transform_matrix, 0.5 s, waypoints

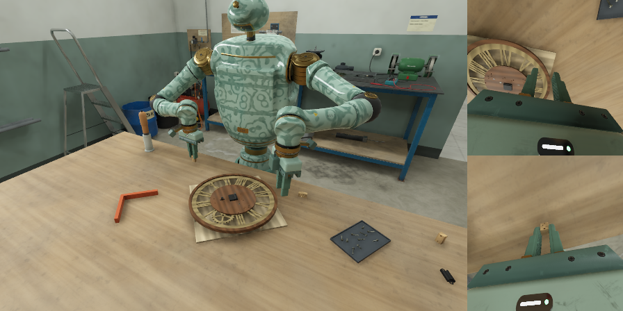R 355 -146 45, 0 3 -100, -14 -99 -3, 16. L 511 328 131, 2 -2 -100, 75 66 0, 29. Base. Camera 1098 507 578, -75 -45 -49, -50 86 -1
right matrix: 0.990 -0.143 -0.003 0.355 -0.143 -0.989 0.026 -0.146 -0.007 -0.025 -1.000 0.045; gripper: 0.016
left matrix: -0.663 0.749 0.015 0.511 0.749 0.663 -0.017 0.328 -0.023 0.000 -1.000 0.131; gripper: 0.029
base: 0.000 0.000 0.000

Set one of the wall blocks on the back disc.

right matrix: 0.847 -0.512 -0.146 0.379 -0.417 -0.808 0.415 -0.083 -0.330 -0.290 -0.898 0.097; gripper: 0.000
left matrix: -0.532 0.843 0.084 0.464 0.832 0.538 -0.136 0.220 -0.160 -0.002 -0.987 0.181
